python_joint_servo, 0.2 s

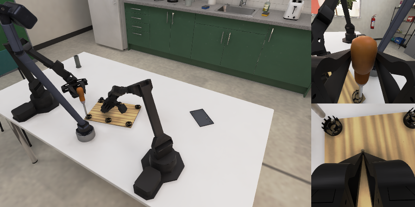R joints 68 28 96 35 35 117, 197 45 782, -15 51 -85, 96 27 0, 2. L joints 58 -11 145 113 57 42, 106 95 957, -33 -93 -14, -94 33 0, 36. Camera -491 -757 1633, 68 40 -62, 52 -86 0
right.servo_j([1.185, 0.497, 1.672, 0.618, 0.603, 2.035])
right.gripper.move(0.002)
left.servo_j([1.020, -0.193, 2.529, 1.972, 0.990, 0.735])
left.gripper.move(0.036)

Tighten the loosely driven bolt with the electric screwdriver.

right.gripper.move(0.000)
left.servo_j([1.019, -0.191, 2.533, 1.973, 0.993, 0.730])
left.gripper.move(0.032)
